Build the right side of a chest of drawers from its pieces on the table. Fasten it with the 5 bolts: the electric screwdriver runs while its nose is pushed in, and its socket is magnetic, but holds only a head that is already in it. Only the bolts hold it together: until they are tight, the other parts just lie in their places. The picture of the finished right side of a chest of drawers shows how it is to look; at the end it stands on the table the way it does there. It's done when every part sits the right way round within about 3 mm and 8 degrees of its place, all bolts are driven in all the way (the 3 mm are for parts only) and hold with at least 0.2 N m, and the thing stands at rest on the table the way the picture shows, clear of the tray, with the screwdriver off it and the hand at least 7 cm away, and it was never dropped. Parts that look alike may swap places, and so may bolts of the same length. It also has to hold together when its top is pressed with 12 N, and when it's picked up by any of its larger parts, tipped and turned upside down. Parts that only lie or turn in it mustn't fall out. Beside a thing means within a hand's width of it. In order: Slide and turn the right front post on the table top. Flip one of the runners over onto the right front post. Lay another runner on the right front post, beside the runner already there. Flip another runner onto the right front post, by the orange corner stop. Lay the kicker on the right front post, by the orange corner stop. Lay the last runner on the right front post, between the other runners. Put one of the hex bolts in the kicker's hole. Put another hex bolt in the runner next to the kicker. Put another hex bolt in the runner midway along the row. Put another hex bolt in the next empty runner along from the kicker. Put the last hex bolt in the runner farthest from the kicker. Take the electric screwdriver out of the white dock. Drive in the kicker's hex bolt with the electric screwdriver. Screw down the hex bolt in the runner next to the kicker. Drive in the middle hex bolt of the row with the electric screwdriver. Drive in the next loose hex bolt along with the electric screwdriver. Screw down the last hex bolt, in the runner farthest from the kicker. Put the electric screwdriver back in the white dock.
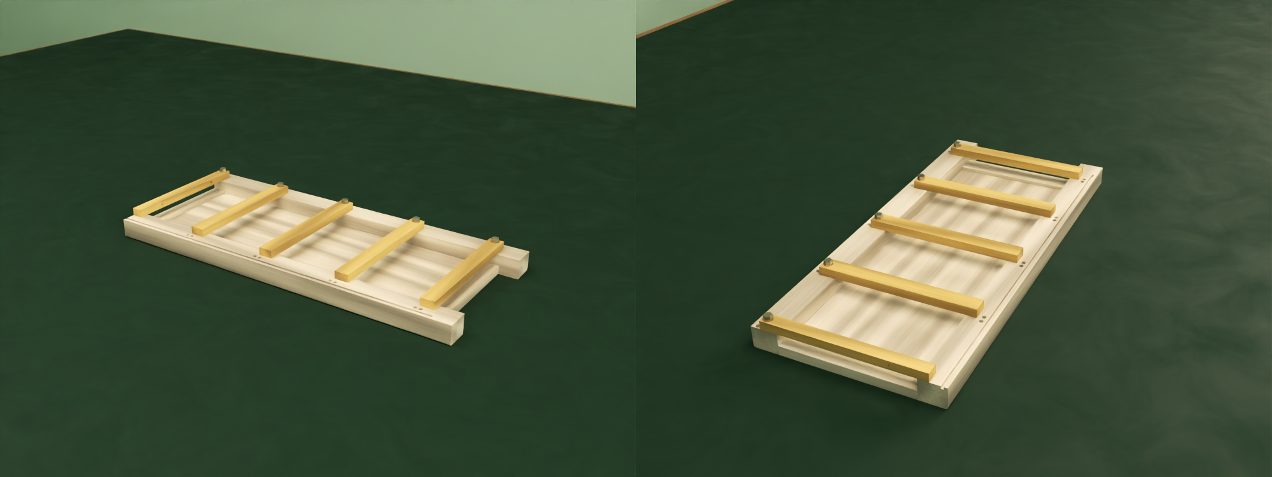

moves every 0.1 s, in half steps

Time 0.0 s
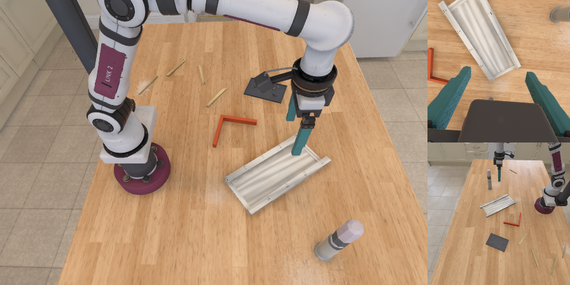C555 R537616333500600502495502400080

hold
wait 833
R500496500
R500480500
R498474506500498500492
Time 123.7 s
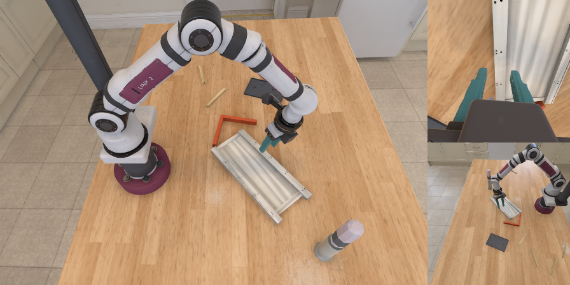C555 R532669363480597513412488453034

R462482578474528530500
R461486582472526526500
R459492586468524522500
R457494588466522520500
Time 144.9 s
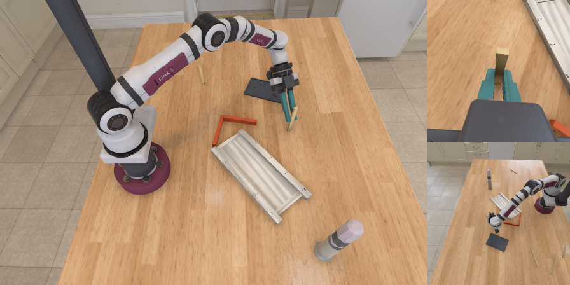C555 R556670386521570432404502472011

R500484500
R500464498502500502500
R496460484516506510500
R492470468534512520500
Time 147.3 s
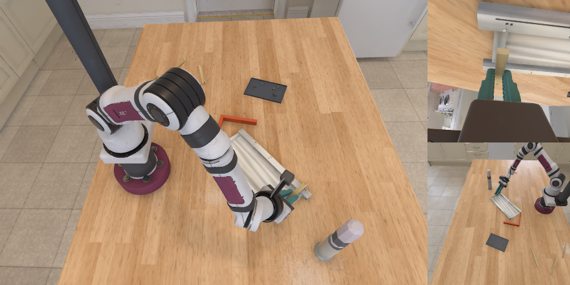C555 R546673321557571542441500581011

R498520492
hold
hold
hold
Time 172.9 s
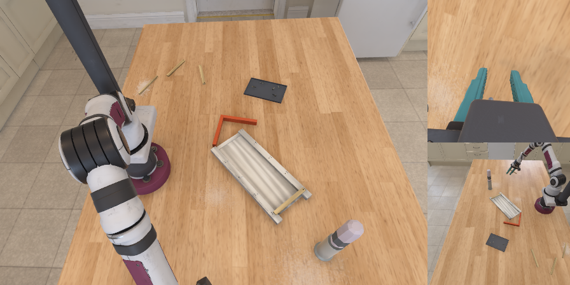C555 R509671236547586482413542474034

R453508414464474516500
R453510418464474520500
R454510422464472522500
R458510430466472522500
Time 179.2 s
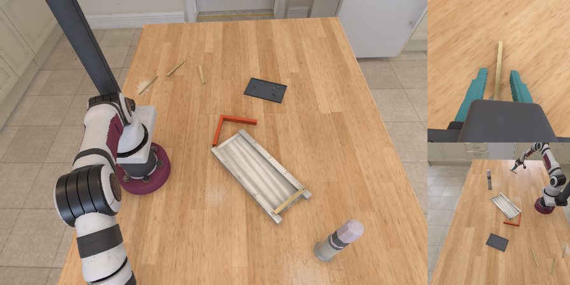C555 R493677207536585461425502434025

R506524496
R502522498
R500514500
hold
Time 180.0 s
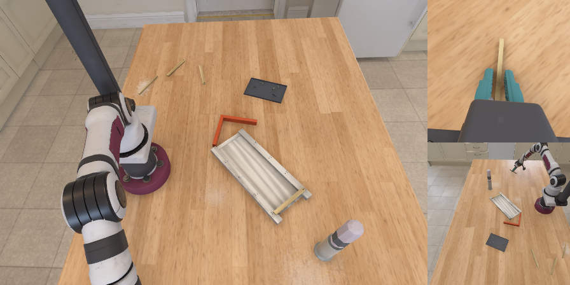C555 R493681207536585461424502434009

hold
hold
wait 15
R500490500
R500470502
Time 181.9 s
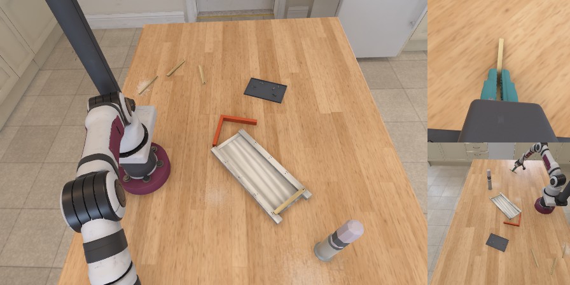C555 R493679207536585461424502434005

R502454516504496500500
R502444542514492500500
R502448566524488502500
R501462582532484506500
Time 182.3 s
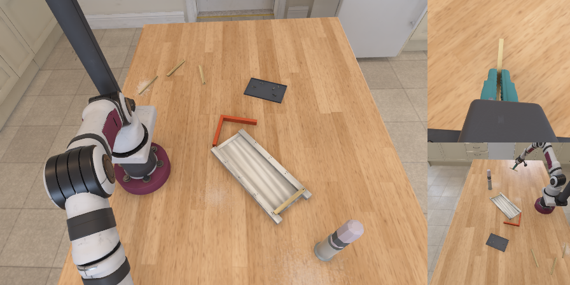C555 R494668217537588472428508431005

R501474590538484510500
R499478594538484514500
R497480598538484516500
R499484598538484518500
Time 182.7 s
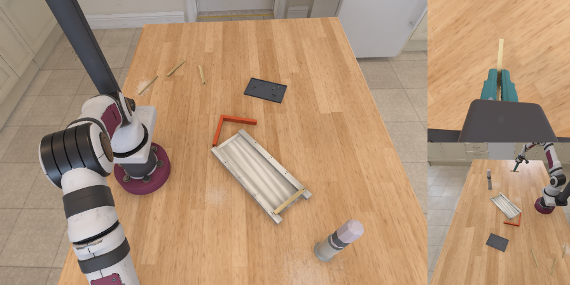C555 R493664236530595499435519426005

R501490598538486520500
R501492598536486524500
R501492600534486526500
R501492600534486528500
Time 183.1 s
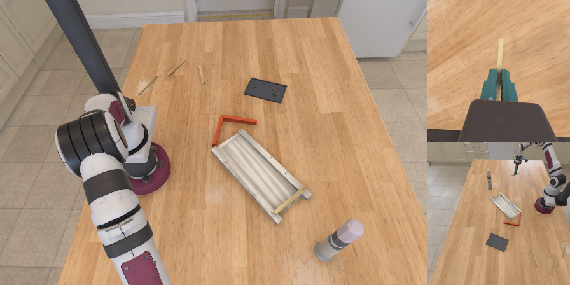C555 R494662253515597520438525426005

R501496600534486530500
R499500600532486534500
R497502600530486538500
R497504598528486540500
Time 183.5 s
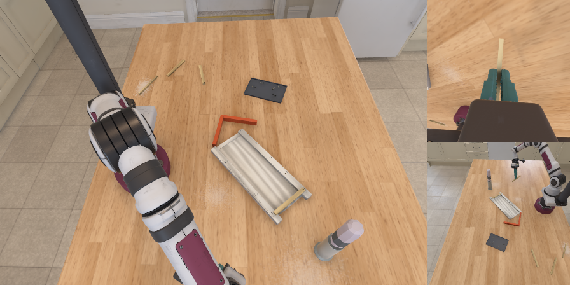C555 R493661276487590542439526425005

R497506596526486544500
R499508594522486548500
R499510590518488550500
R499512584516488552500
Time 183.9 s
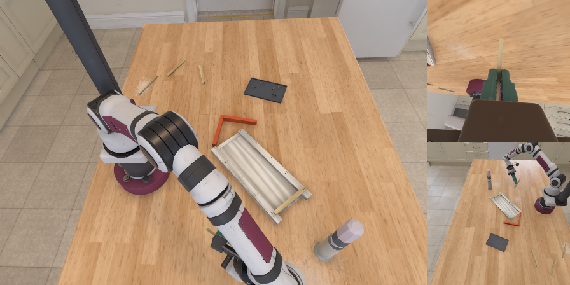C555 R493663294454573551439516422005

R498512574512490550500
R498514562506494548500
R500516546500496536500
R500520532500498520500
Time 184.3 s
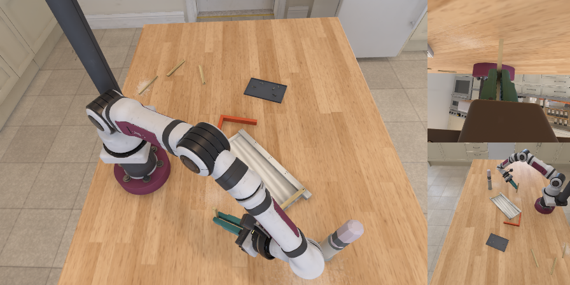C555 R494666306432554550441500420005

R500516520
hold
hold
hold
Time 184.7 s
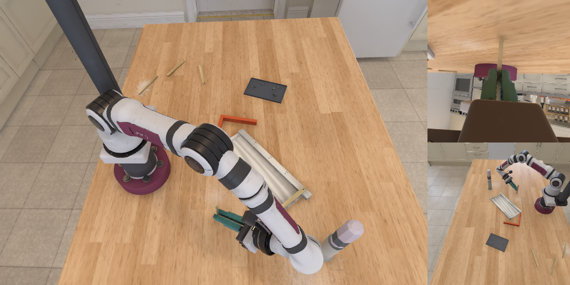C555 R493668308432553551440500420005

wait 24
R500502500
hold
R500502500
R500504500
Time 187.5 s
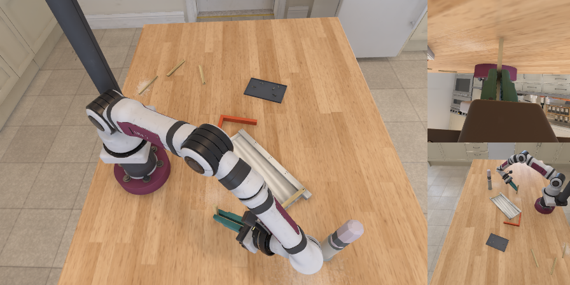C555 R493668308432553551440500420005

R500504500
R500504500
hold
R500504500500500500525
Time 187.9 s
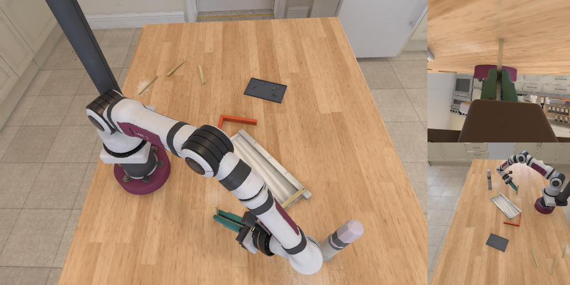C555 R493669308432553551440500420005

hold
hold
hold
R500500500500502500500
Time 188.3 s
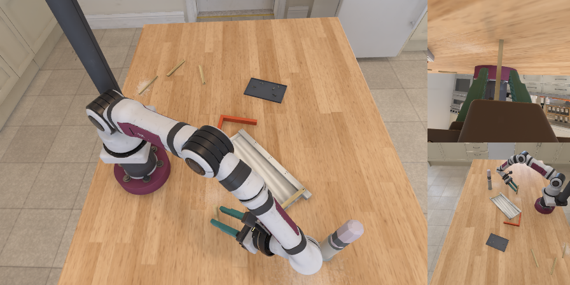C555 R493669308432553551440500420030

R500500500500514502500
R500500500502528504500
R500500502506544506500
R498500502510556508500
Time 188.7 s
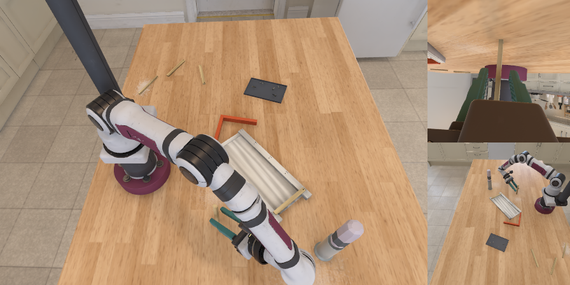C555 R494669308441550563427499432030

R498500502512564508500
R500500502512568506500
R500500502512570504500
R500500502512568502500
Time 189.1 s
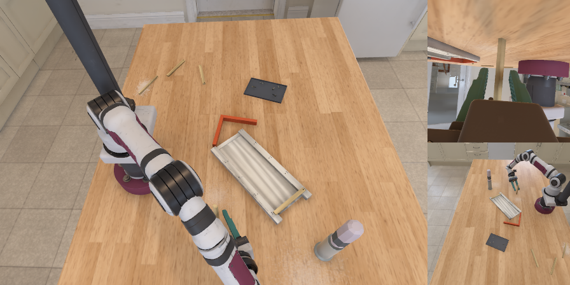C555 R493669308476542588404500474030

R500502502514568502500
R500502500514568500500
R500500500514568498500
R502500500512564498500
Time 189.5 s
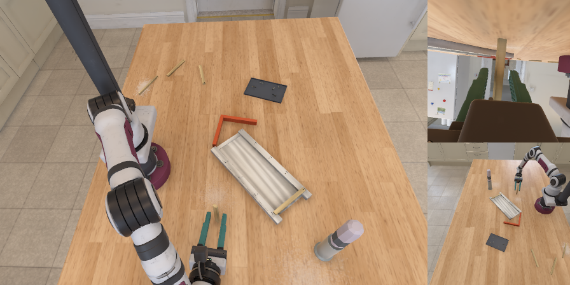C555 R493670307521532592403500523030

R502502500510556498500
R500500500508548496500
R500500500506536496500
R500500500504524498500
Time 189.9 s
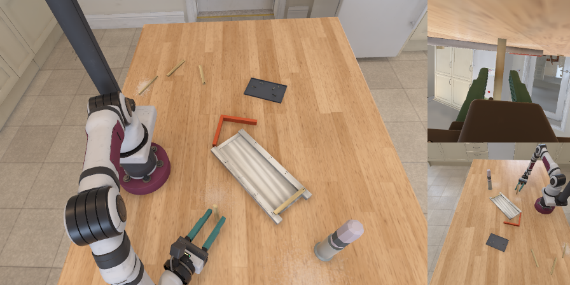C555 R493670307554525581417499555030

R500500500502512500500
R500500500500504500500
R500500500
hold
hold
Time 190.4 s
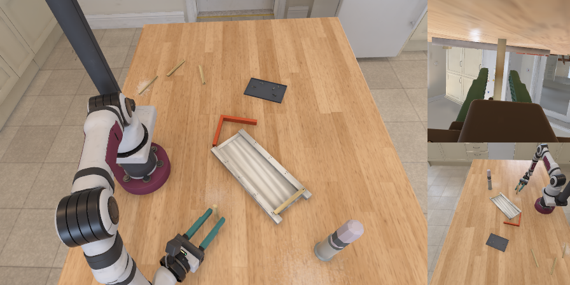C555 R493670307558525578420499560030

hold
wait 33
R500500500500500500470
hold
hold
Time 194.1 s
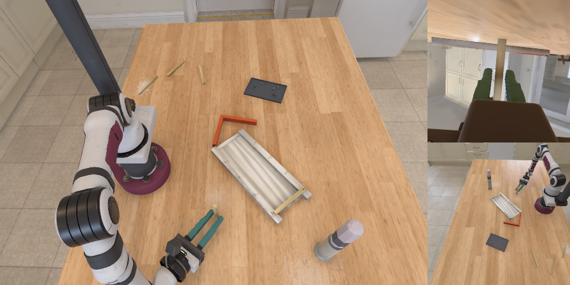C555 R493670307558525578420499560012

hold
hold
hold
R500490500
R500470500
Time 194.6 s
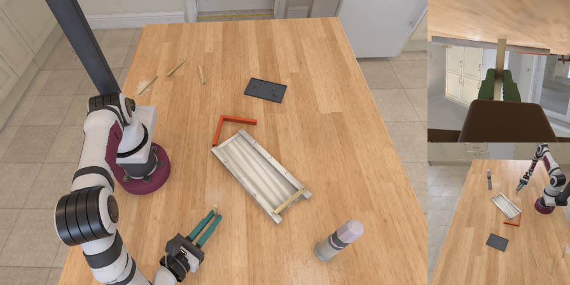C555 R493669307558525578420499560011

R506460504496492508500
R512466508490480524500
R520480512484470540500
R526490516478468548500
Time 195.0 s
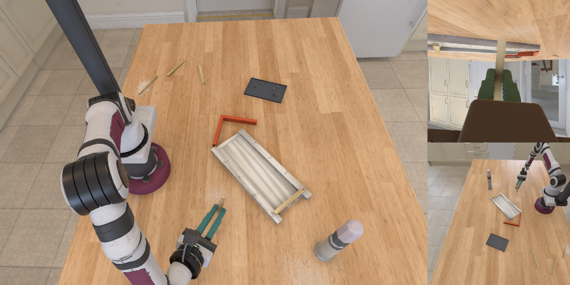C555 R496662309538542582413486547011

R532496518472468552500
R534498518468472550500
R538502518462478548500
R542506522456482546500
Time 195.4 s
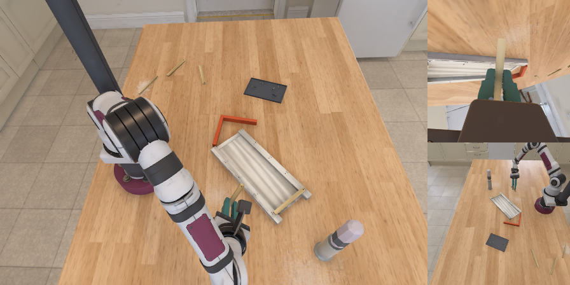C555 R503662313506566575413467536011

R548508526452488542500
R552510528448492536500
R552510530446498530500
R554510532444504524500
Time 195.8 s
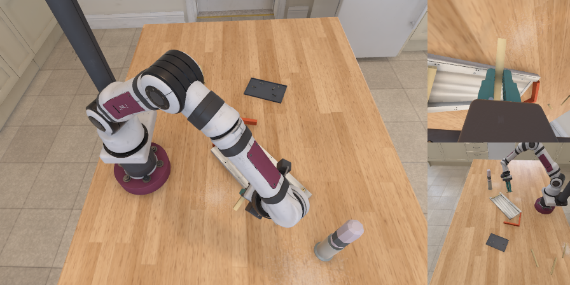C555 R515665321477588541422458547011

R556512532442510516500
R556516534442516508500
R554518534444520500500
R552520532446524492500
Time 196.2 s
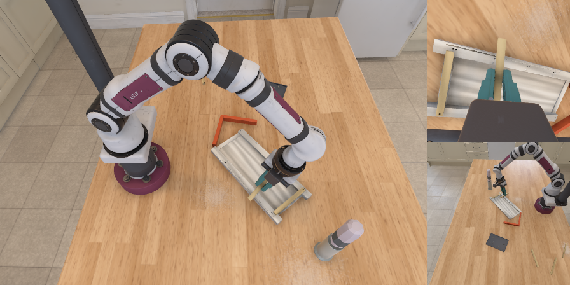C555 R526668328474596505431478569011

R546524528454526488500
R536530524464524486500
R522532516476518490500
R510532508488510494500
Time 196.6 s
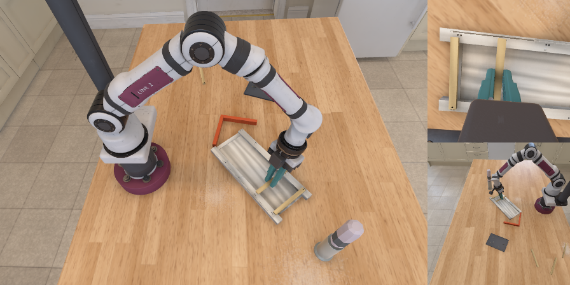C555 R533674332480597485441501581011

R504526502
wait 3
R500500500
hold
hold
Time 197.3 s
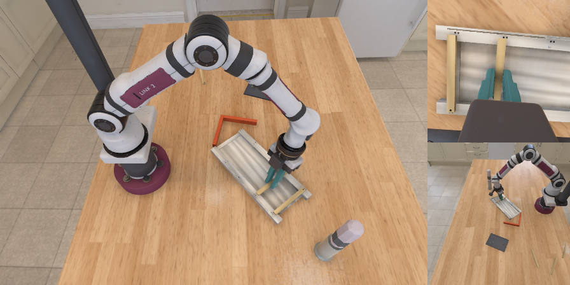C555 R533676332481597485442501581011

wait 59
R502502500
R500504500
R500506500
R500506500
